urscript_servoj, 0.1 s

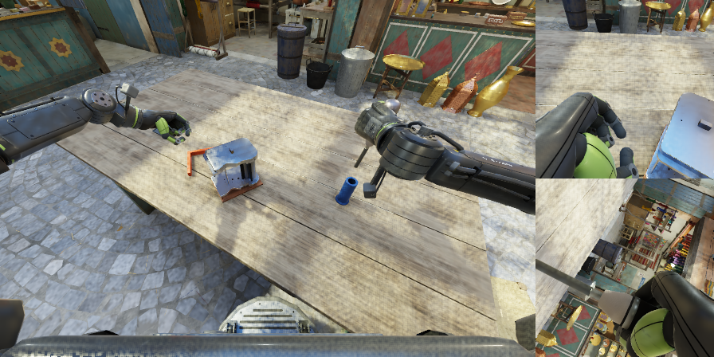R joints 79 62 -77 134 16 -85 3, 512 -294 292, 59 -73 -34, 77 64 -3, 0, tips 15 41 122, 20 50 124, 4 47 122, -12 48 122, -28 47 108. L joints 96 55 -106 72 135 -46 -1, 590 260 191, -17 -58 -79, -98 21 5, 4, tips 17 -33 107, 18 -61 108, 7 -43 74, -10 -40 66, -21 -39 60. Torso joints 376. Base. Head 0 50. Camera 100 0 580, 64 0 -77, 0 -100 0
servoj([1.3863, 1.0835, -1.3520, 2.3330, 0.2774, -1.4891, 0.0551]) # right
rq_move(255) # right
set_thumb([0.015, 0.041, 0.122]) # right
set_index([0.020, 0.050, 0.124]) # right
set_middle([0.004, 0.047, 0.122]) # right
set_ring([-0.012, 0.048, 0.122]) # right
set_little([-0.028, 0.047, 0.108]) # right
servoj([1.6725, 0.9599, -1.8453, 1.2575, 2.3616, -0.7974, -0.0251]) # left
rq_move(243) # left
set_thumb([0.017, -0.033, 0.107]) # left
set_index([0.018, -0.061, 0.108]) # left
set_middle([0.007, -0.043, 0.074]) # left
set_ring([-0.010, -0.040, 0.066]) # left
set_little([-0.021, -0.039, 0.060]) # left
set_torso([0.376])
set_base([0.000, 0.000, 0.0000])
set_head([0.0008, 0.8719])

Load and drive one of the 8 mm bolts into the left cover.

servoj([1.3879, 1.0833, -1.3493, 2.3328, 0.2844, -1.4899, 0.0550]) # right
set_thumb([0.016, 0.063, 0.113]) # right
set_index([0.019, 0.033, 0.116]) # right
set_middle([0.005, 0.046, 0.121]) # right
set_little([-0.026, 0.047, 0.108]) # right
set_base([0.000, 0.000, 0.0001])
